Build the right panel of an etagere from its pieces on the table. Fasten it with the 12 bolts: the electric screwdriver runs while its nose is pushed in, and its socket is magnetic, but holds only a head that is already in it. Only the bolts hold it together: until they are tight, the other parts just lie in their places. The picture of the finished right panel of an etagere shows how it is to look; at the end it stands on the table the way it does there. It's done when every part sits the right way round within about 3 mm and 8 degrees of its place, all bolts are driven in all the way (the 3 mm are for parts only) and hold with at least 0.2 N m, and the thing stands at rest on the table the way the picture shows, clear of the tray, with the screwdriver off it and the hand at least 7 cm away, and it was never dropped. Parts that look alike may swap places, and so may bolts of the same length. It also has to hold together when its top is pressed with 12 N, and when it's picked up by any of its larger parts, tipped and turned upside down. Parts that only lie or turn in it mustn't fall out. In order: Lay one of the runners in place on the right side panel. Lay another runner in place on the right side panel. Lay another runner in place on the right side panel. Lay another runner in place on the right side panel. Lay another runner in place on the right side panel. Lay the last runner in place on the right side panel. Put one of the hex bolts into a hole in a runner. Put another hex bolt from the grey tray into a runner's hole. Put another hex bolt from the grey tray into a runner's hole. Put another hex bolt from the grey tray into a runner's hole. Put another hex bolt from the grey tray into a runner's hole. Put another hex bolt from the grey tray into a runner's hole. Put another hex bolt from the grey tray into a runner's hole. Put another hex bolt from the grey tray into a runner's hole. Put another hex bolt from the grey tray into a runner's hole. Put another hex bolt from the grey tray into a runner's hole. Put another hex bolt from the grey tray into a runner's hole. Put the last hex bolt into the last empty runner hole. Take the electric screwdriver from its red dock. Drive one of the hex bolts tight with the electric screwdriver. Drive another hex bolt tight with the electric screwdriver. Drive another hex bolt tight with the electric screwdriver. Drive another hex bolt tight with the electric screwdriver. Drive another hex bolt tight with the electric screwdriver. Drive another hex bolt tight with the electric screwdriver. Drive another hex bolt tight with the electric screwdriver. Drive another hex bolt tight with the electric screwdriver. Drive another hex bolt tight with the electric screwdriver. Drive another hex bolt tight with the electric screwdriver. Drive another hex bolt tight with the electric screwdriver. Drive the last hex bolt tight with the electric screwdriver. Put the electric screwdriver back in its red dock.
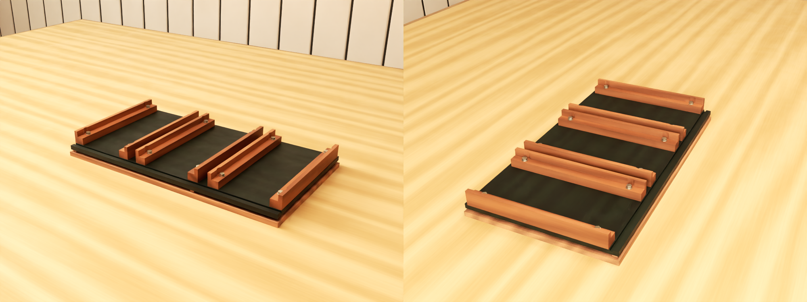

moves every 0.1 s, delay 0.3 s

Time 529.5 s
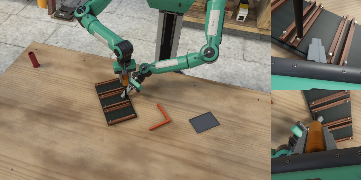C551 R486733457500600500402500478033e431681533 L479776462434551445436500577000e602713489

hold
hold
R501500500
R501501498
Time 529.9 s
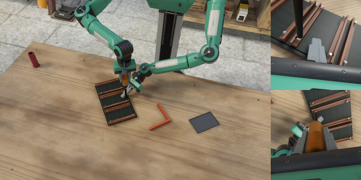C551 R486733457500600500402500478033e431681533 L479776462434551445436500577000e602713489

R502503497
R501503497
R501503499
R500502500
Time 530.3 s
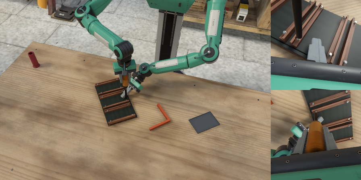C551 R486733456500600500402500478033e431682532 L479776462434551445436500577000e602713489

R500502500
R500502499
hold
R500500500
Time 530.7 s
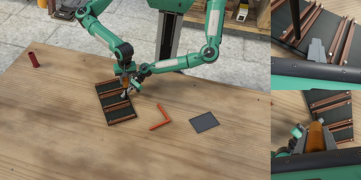C551 R486735456500600500402500478033e432682532 L479776462434551445436500577000e602713489

hold
hold
hold
hold
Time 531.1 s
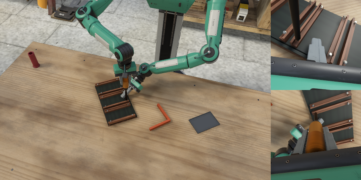C551 R486736455500600500402500478033e433682532 L479776462434551445436500577000e602713489

R500500500
hold
hold
R501501499
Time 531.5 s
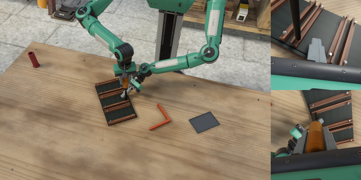C551 R486736456500600500402500478033e433682532 L479776462434551445436500577000e602713489

hold
hold
R500503500
R500504499
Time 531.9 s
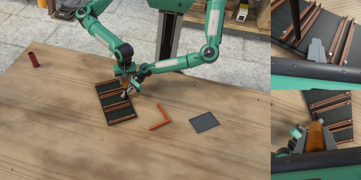C551 R486736455500600500402500478033e433682532 L479776462434551445436500577000e602713489

R500505499
R501505500
R501506501
R501506501
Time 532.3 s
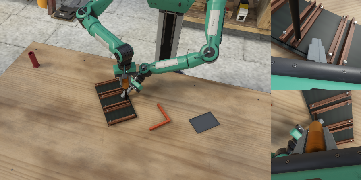C551 R486736455500600500402500478033e433683532 L479776462434551445436500577000e602713489

R500506500
hold
R499505503
hold
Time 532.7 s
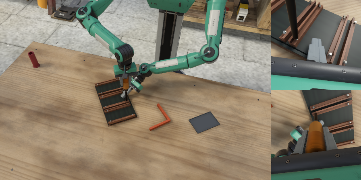C551 R486737455501600498402500478033e433683532 L479776462434551445436500577000e602713489

hold
hold
hold
hold
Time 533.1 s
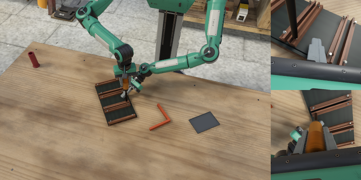C551 R486737455501600497402500478033e433683532 L479776462434551445436500577000e602713489

R499504503
R499501503
R499498503
R500493503
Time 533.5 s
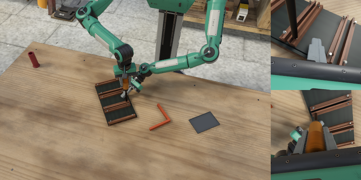C551 R486737455501600497402500478033e432683532 L479776462434551445436500577000e602713489

R500489503
R501486502
R500487503
R500494506
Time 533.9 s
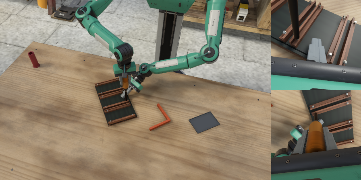C551 R486735455500600499402500478033e432683532 L479776462434551445436500577000e602713489

R501500507
hold
hold
hold
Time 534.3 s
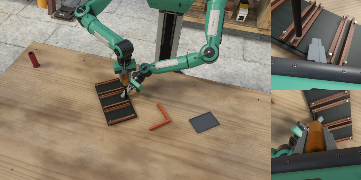C551 R486732457500600499402500478033e431681532 L479776462434551445436500577000e602713489

hold
hold
hold
hold
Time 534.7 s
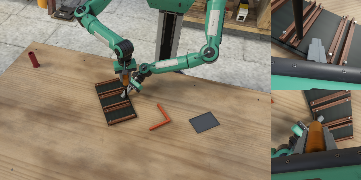C551 R486732458500600500402500478033e431681533 L479776462434551445436500577000e602713489

hold
hold
hold
hold
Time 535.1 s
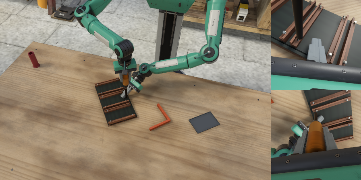C551 R486732458500600500402500478033e431681533 L479776462434551445436500577000e602713489

hold
hold
hold
hold
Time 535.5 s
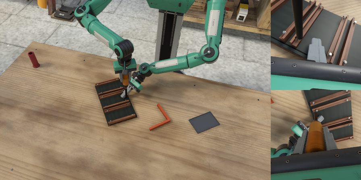C551 R486732458500600499402500478033e431681533 L479776462434551445436500577000e602713489

hold
hold
hold
hold
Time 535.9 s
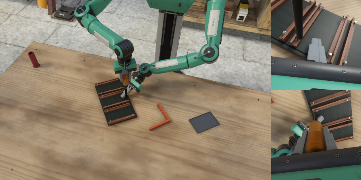C551 R486732458500600500402500478033e431681533 L479776462434551445436500577000e602713489

hold
hold
hold
hold
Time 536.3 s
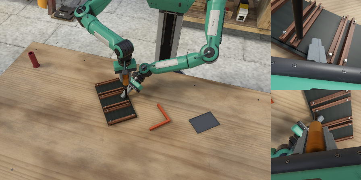C551 R486732458500600500402500478033e431681533 L479776462434551445436500577000e602713489

hold
hold
hold
hold
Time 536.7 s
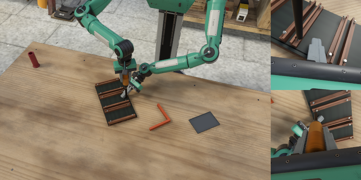C551 R486732458500600500402500478033e431681533 L479776462434551445436500577000e602713489

hold
hold
hold
hold
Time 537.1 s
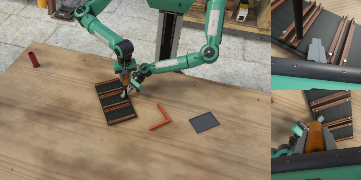C551 R486732458500600500402500478033e431681533 L479776462434551445436500577000e602713489

hold
hold
hold
R499501497
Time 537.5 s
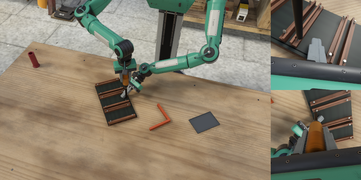C551 R486732458500600500402500478033e431681533 L479776462434551445436500577000e602713489

R498504494
R498505495
R499504498
R500503499
